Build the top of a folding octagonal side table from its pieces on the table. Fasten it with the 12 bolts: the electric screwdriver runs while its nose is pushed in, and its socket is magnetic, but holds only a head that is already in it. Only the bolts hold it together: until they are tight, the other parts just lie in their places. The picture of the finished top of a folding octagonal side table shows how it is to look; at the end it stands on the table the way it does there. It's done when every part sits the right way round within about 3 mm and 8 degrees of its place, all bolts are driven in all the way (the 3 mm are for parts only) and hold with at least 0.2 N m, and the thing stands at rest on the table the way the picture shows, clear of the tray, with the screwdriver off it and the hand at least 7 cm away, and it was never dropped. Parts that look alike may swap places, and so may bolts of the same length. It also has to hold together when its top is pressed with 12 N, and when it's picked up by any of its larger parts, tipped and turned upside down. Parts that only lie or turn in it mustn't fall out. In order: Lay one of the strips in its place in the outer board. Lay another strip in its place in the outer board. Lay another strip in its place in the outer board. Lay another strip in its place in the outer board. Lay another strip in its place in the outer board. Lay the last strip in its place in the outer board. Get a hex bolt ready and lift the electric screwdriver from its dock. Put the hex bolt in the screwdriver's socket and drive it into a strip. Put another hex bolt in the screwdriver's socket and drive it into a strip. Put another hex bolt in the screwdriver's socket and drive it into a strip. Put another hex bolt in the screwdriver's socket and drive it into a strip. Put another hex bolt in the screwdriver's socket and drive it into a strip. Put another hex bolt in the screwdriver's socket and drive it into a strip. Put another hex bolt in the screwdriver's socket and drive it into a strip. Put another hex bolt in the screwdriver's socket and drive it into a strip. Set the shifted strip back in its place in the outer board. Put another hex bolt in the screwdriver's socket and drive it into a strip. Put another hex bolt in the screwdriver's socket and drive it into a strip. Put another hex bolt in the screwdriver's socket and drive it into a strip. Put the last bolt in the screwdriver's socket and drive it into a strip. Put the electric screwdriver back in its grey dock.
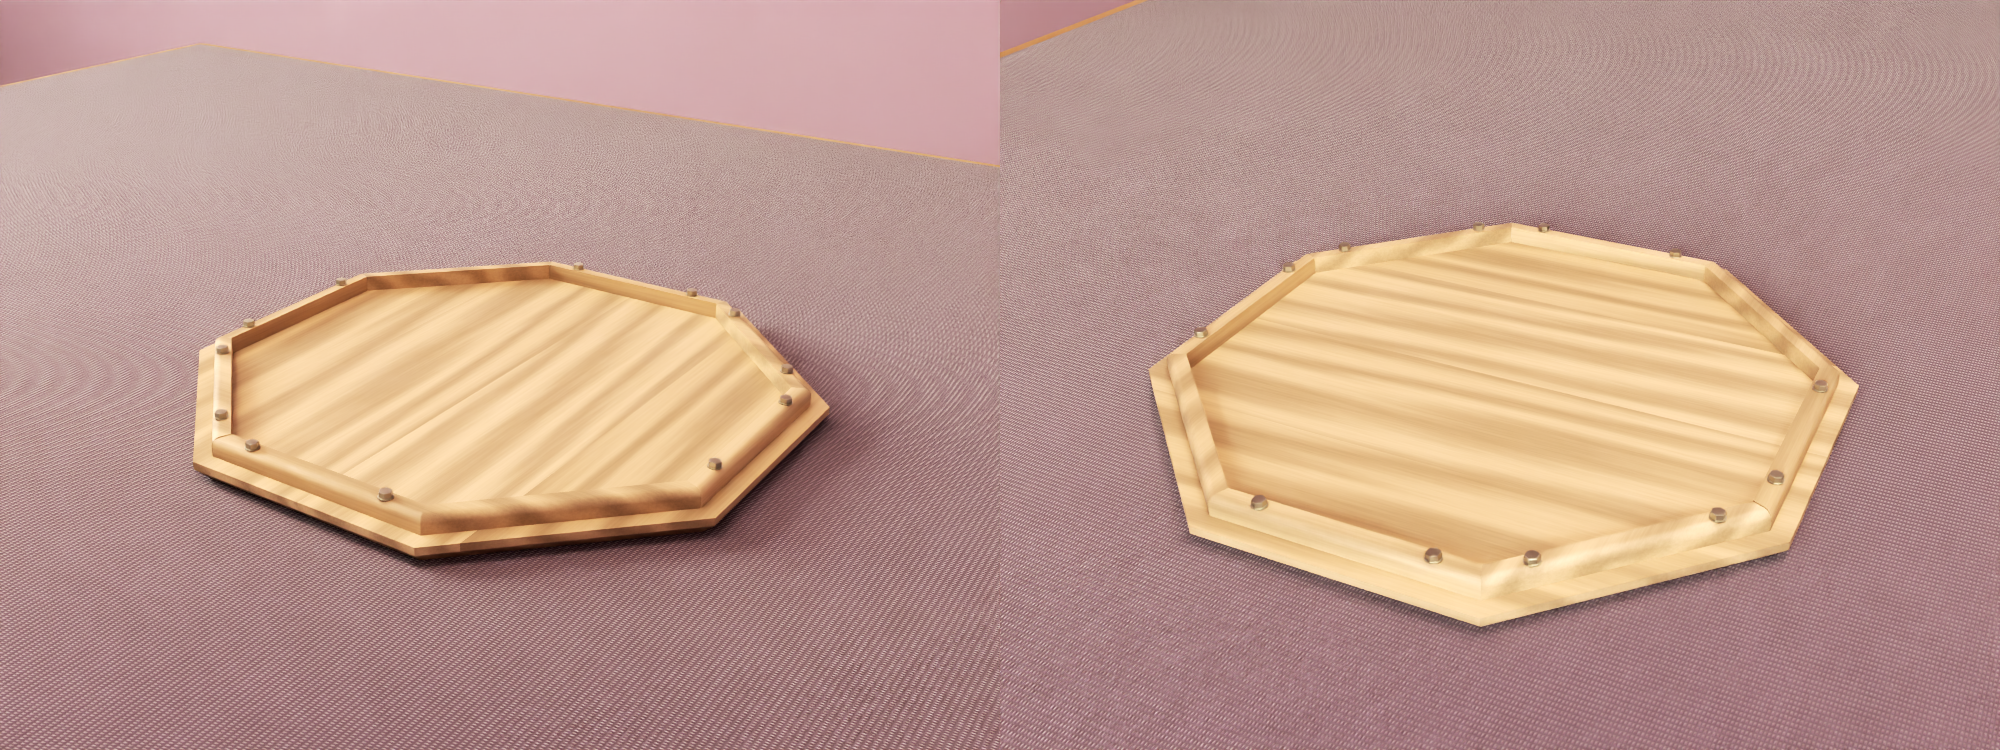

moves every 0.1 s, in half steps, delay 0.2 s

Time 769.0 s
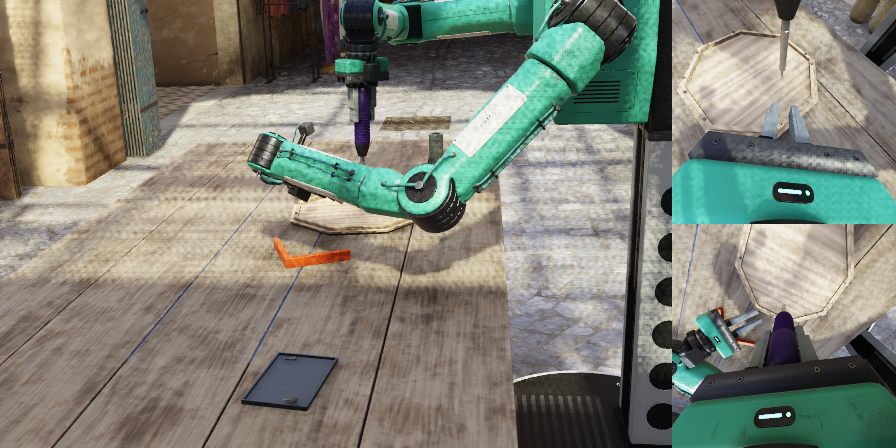C518 R517589701494600494580509559033e545546792 L498626680556564552563508423016e542602597

R571520482489500512500 L484500395491512524494
R556522488491500508500 L488502397494514520500
R540522492494500506500 L488502397495514519500e514472435
R523518495497500502500 L490502400495514519500
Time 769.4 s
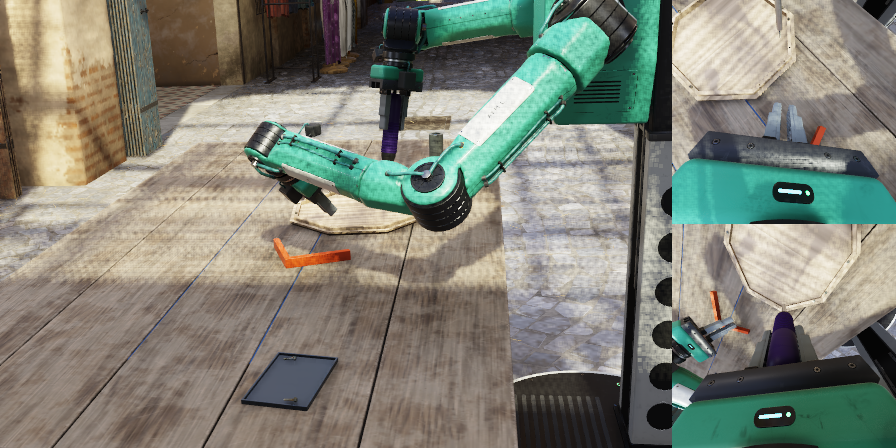C518 R531594697484598485579522558033e549552796 L494626658547577543553514416010e543595580

R511512498 L490502400495514519500
L489502399495514519500
R503500501 L489500399495514519500
L489500399494514518500
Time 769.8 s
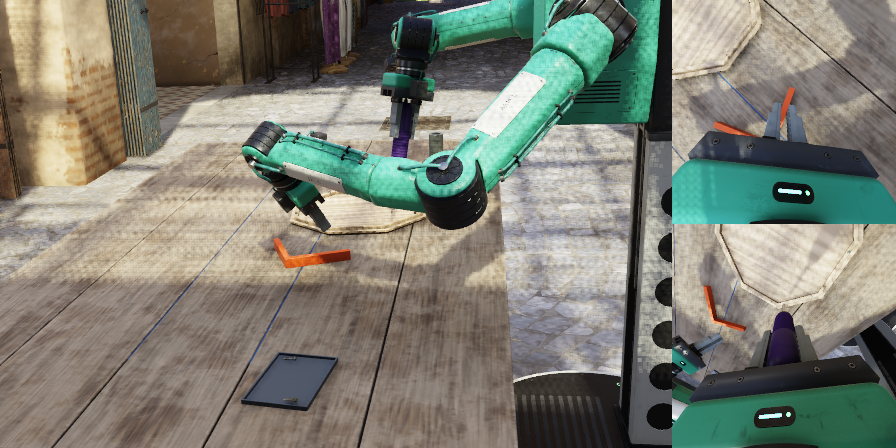C518 R534598696483597484579523557033e550554797 L492627639540584537543518412010e547590569

L487500400494514518500
L485500401494516518500
L485500401492516517500
L488502404492514517500
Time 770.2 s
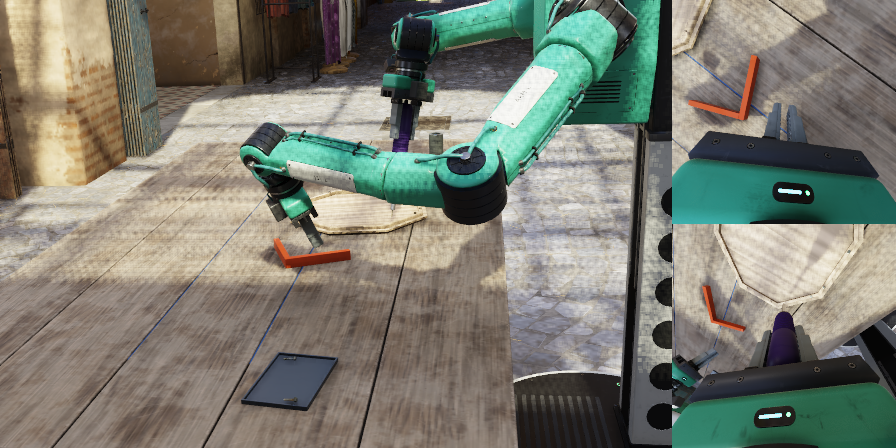C518 R534598696483597484579523557033e550555797 L488628613531591529529520406010e554583554

R502496503499500503500 L488506404493514516500
L490506400493516516500
L493502398492516517500
L493502398491516515500
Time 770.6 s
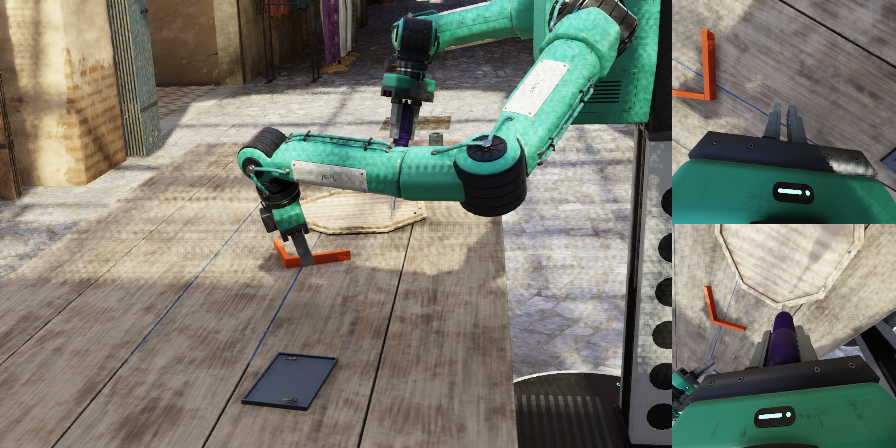C518 R534598696482597484578524557033e550555797 L485629592523595521516518403010e560578546

L491504398491516515500
L489504399491516515500e521470473
L489502399489516516500
L489502403491516515500
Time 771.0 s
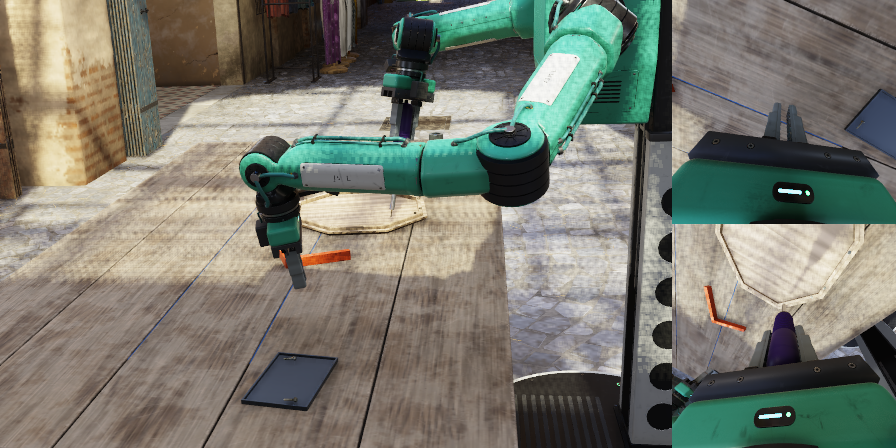C518 R534598696482597484578524557033e550555797 L483631569514598513502513401010e566571539

L491504409490516514500
L488512413489516512500
L489518422490514511500
L493524439492510510500
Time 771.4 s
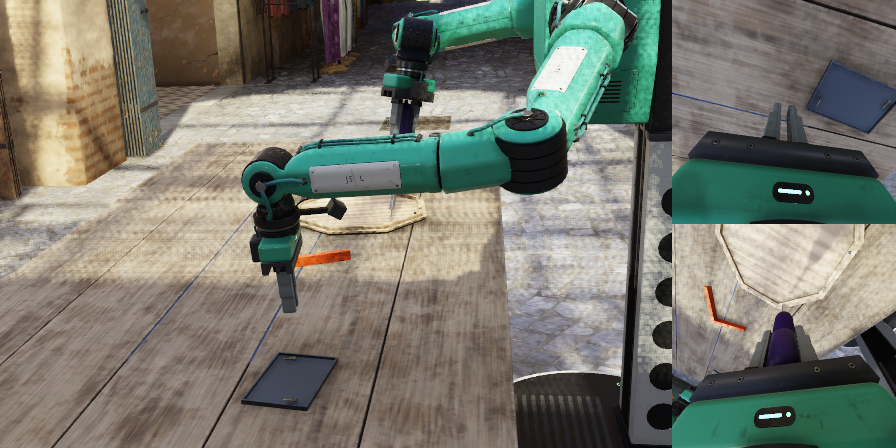C518 R534598696482597484578524557033e550555797 L480632549505600504489505401010e570567535

R503496501 L497524457495506508500
L500522477498504504500
L500516488
L502508496498500501500
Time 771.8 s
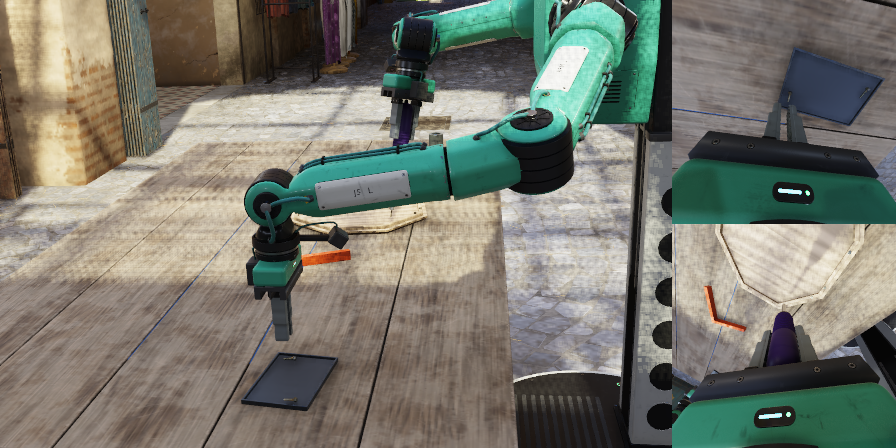C518 R534598696482597484578524557033e550555797 L479638538500600501483501402010e571568534

L503500501
hold
hold
hold
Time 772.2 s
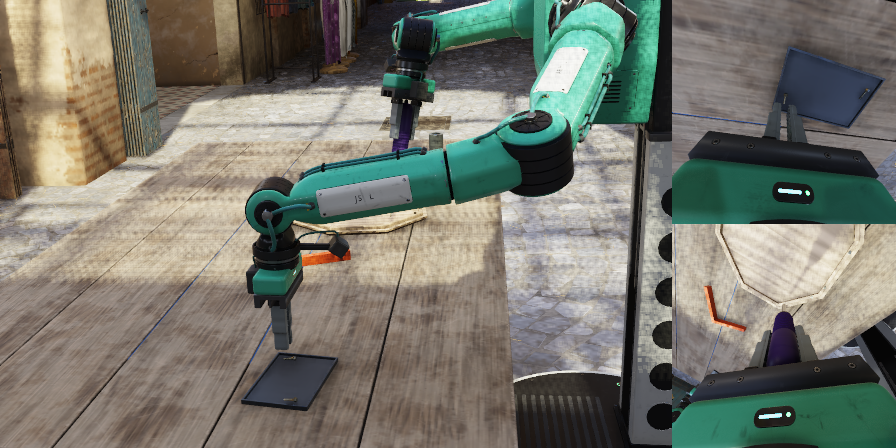C518 R534598696482597484578524557033e550555797 L479640538500600500483500402010e571568535

hold
hold
hold
hold
L503498501
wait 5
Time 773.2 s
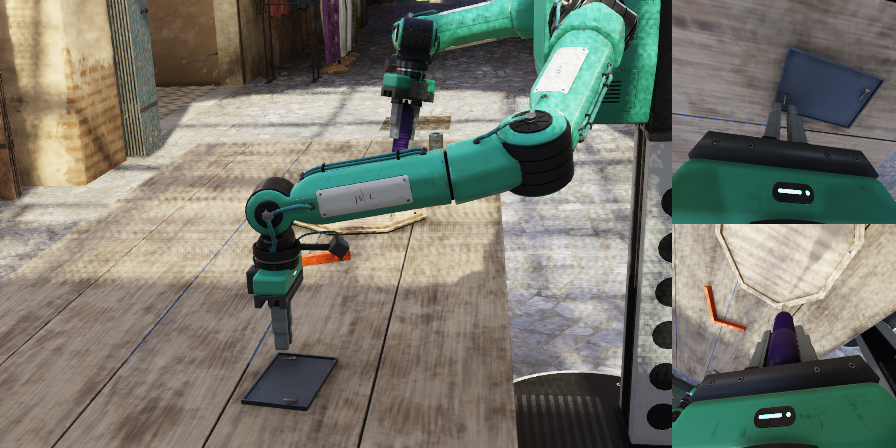C518 R534598696482597484578524557033e550555797 L479640537500600500483500402010e571568535

hold
hold
hold
hold
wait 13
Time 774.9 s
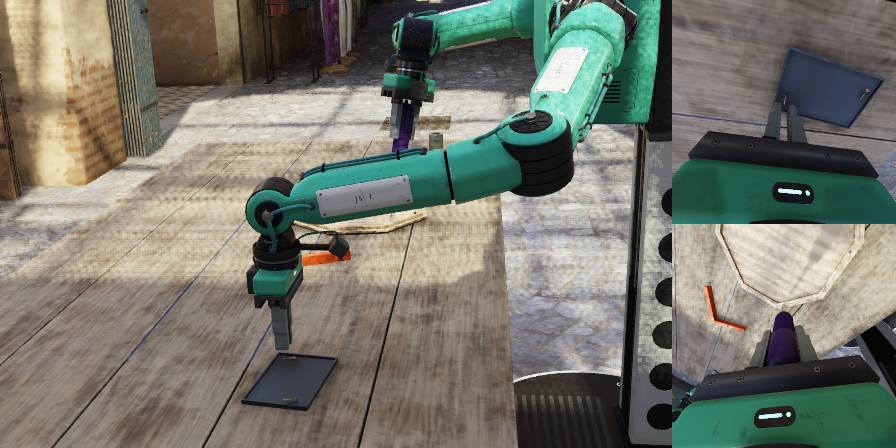C518 R534598696482597484578524557033e550555797 L479640537500600500483500402010e571568535

hold
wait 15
R502500499 L503500501
R500504496 L503506501
R500506496 L503512501
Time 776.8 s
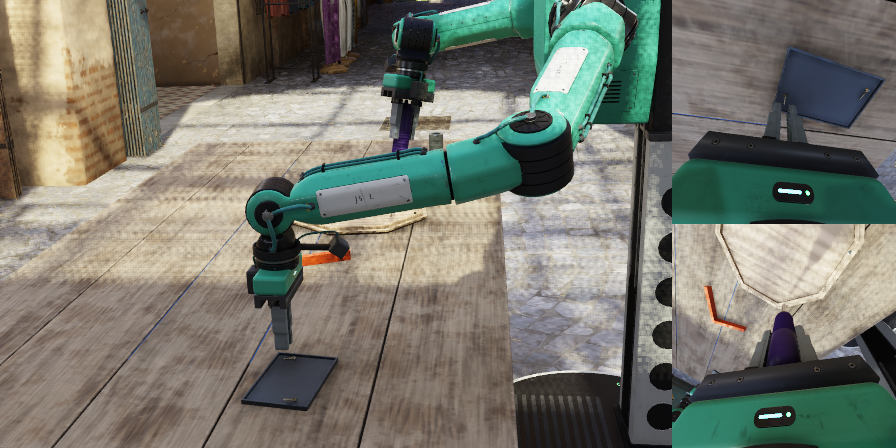C518 R534598696482597484578524557033e550555797 L479640537500600500483500402010e571568535

R502506499 L504512502
R503504501 L504510502
R503500501 L504508502
R504498500 L503506501
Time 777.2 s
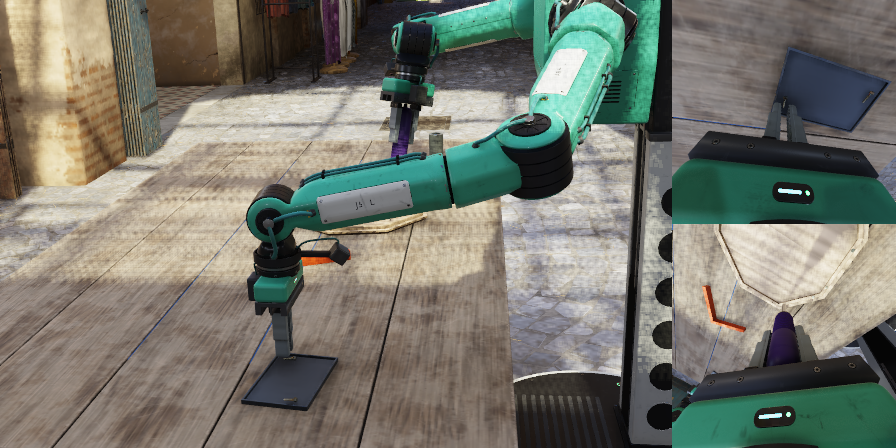C518 R533600695482597484578524557033e550556796 L479643537500600500483500402010e571570535

R506500501 L502504499
R505500504 L502502499
L501498497
R503502505 L500498496
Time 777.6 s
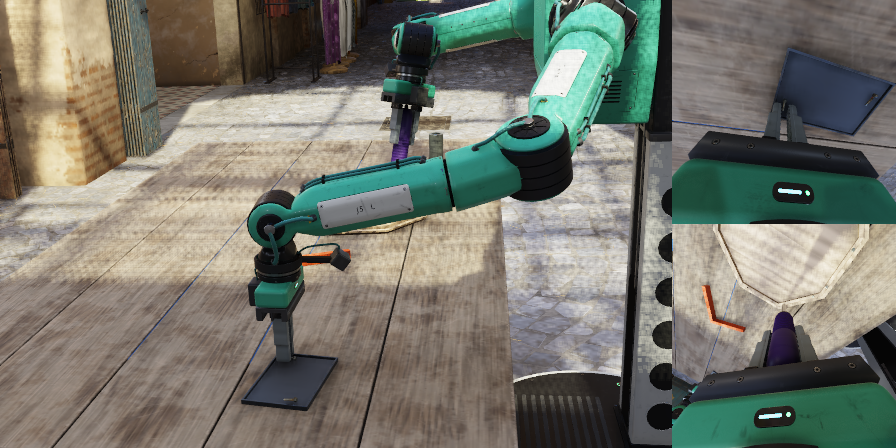C518 R534600695482597483578524557033e550556796 L479645537500600500483500402010e571570536

L500498496
R497498499502500496500 L502498499
R490496492508500490500 L503500501
R484496486511500488500 L500502500
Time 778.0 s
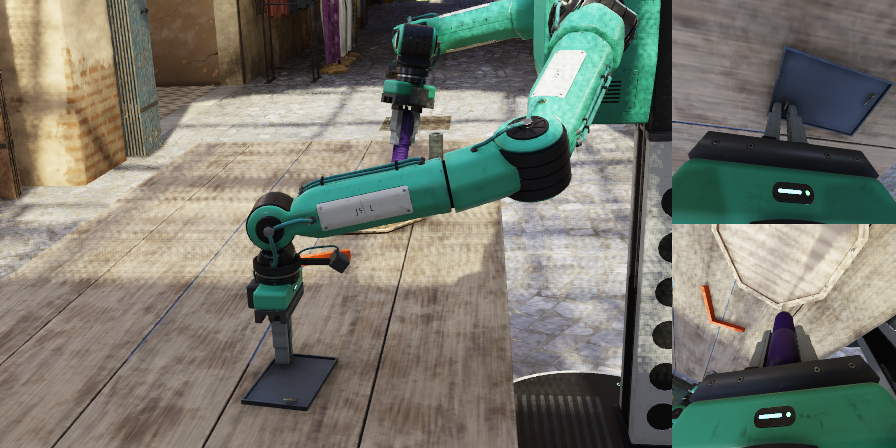C518 R533601695483597484579523557033e550556796 L479645536500600500483500401010e571571536

R483498484513500487500 L500504500
R489498490509500492500
hold
hold
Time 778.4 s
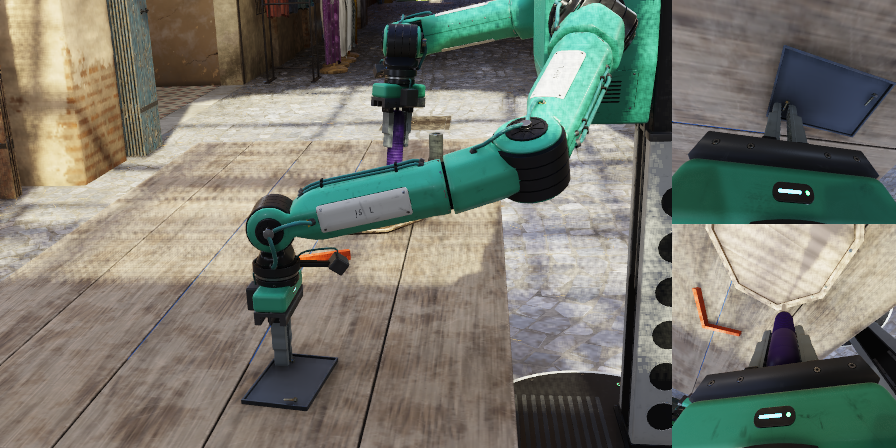C518 R530601692492599492580512559033e545554789 L479646536500600500483500401010e570571536

hold
hold
hold
hold
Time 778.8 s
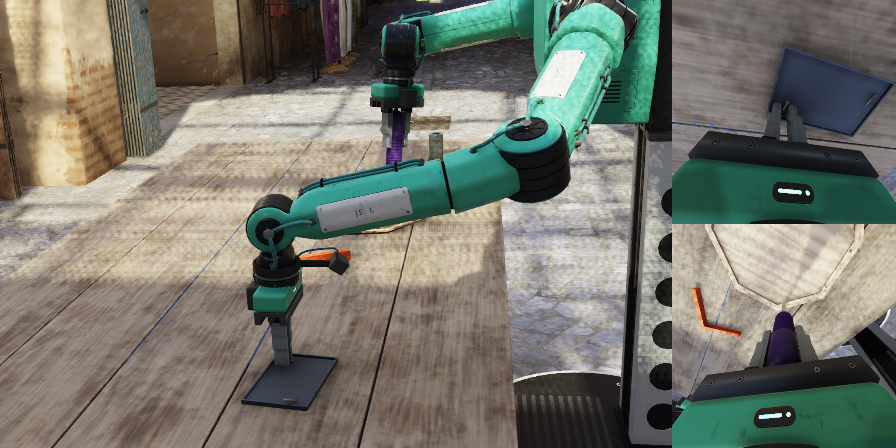C518 R530601692491599491580512559033e545555789 L479646536500600500483500402010e570571536

hold
hold
hold
hold
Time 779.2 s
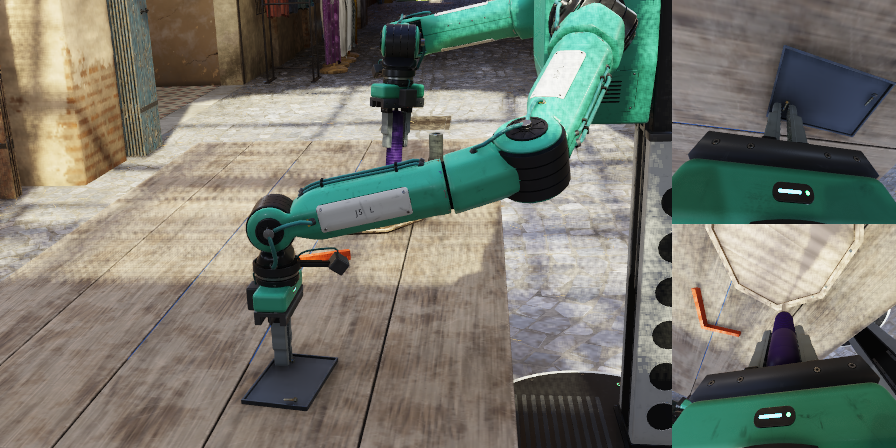C518 R530601692491599491580512559033e545554789 L479646536500600500483500402010e570571536

hold
hold
hold
hold
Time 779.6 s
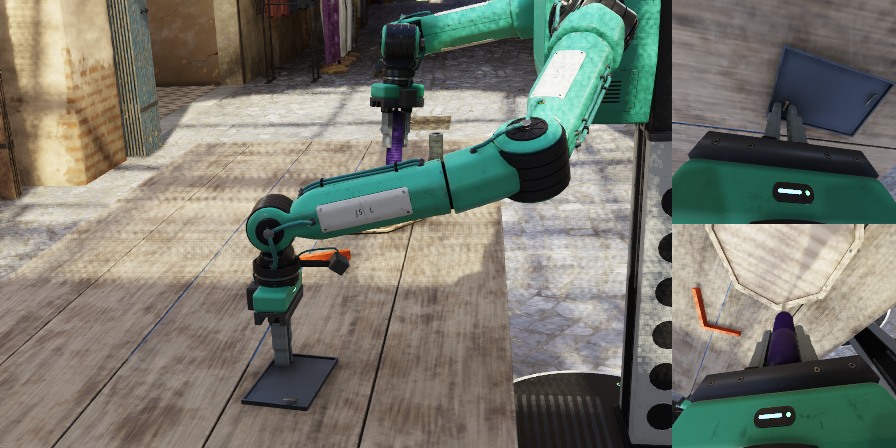C518 R530601692491599491580512559033e545554789 L479646536500600500483500402010e570571536

hold
hold
hold
hold
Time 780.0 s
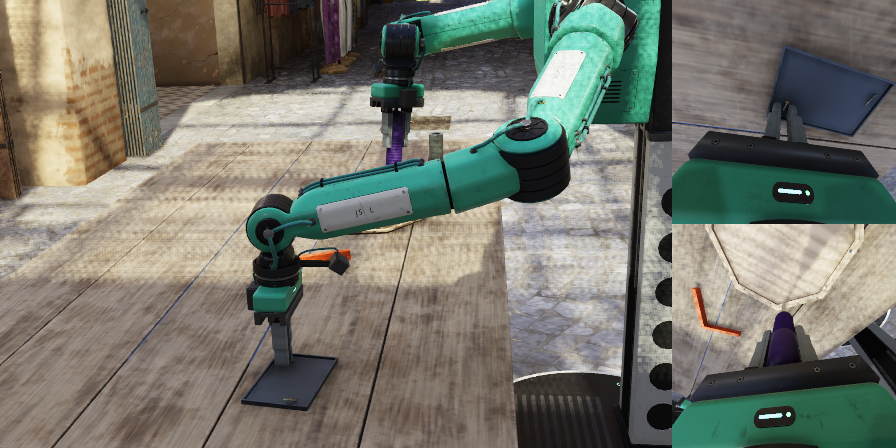C518 R530601692491599491580512559033e545554789 L479646536500600500483500402010e570571536

hold
hold
hold
hold
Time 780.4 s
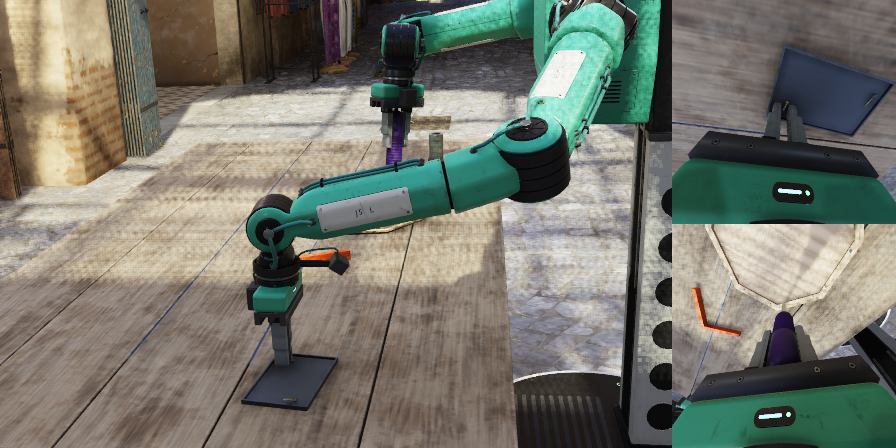C518 R530601692491599491580512559033e545554789 L479646536500600500483500402010e570571536

hold
hold
hold
L503500501500500500490
